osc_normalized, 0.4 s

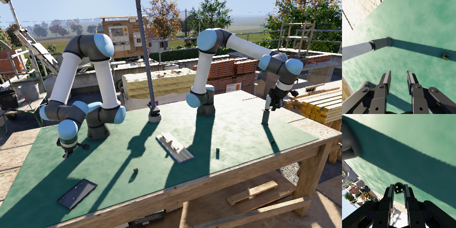R 310 -561 81, -62 -21 -75, 76 -38 -52, 19. L 531 599 203, -37 12 -92, 83 -40 -39, 32. Camera 1313 -317 676, -85 29 -43, 35 94 -5

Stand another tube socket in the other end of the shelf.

[-0.044, 0.541, 0.015, 0.351, 0.109, 0.528, 1.00, 0.276, -0.205, -0.231, 0.508, 0.023, 0.620, 0.26]
